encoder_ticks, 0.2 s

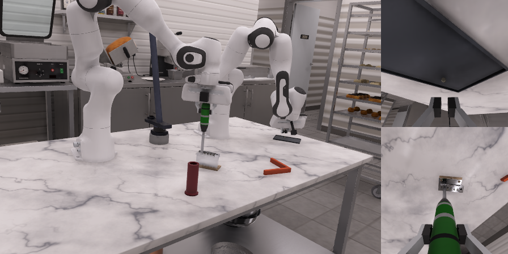R joints 104 -17 -58 143 -19 48 -65, 372 -33 1001, -1 0 -100, 82 57 -1, 35. L joints 9 32 -52 152 7 16 -77, 265 702 802, -35 20 -91, -49 -87 0, 9. Camera 1328 -910 1257, -74 62 -25, 63 77 6
3235,1860,1387,3674,1837,2592,1312,35,2147,2410,1454,3779,2131,2228,1169,9

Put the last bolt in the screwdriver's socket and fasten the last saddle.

3232,1855,1391,3672,1835,2596,1313,0,2147,2410,1454,3779,2131,2228,1169,10
